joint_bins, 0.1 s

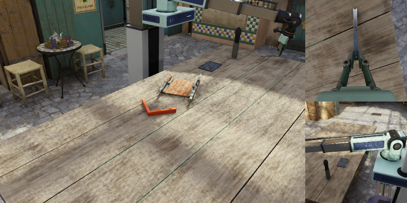R joints -15 82 194 194 7 -93 34, 814 226 71, -21 7 -98, 34 94 0, 12. Torso joints 680. Base. Camera 1290 -1474 610, -60 63 -50, 73 68 0

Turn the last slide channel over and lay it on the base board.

125 130 122 122 119 138 131 27 128 128 128 128
